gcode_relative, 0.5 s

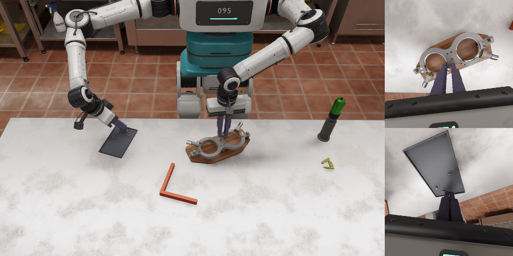R 371 -398 31, -30 36 -88, -72 -69 -3, 2. L 445 -5 68, 0 0 -100, 15 -99 0, 13. Base. Camera 1245 -138 984, -67 2 -74, 2 100 0

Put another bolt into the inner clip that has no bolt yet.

T1 G91 G1 X37.7 Y66.5 Z32.3 A10.2 B-17.1 C21.1 S0.0
T2 G91 G1 X29.2 Y-3.4 Z25.2 A-0.1 B-0.1 C21.1 S16.8
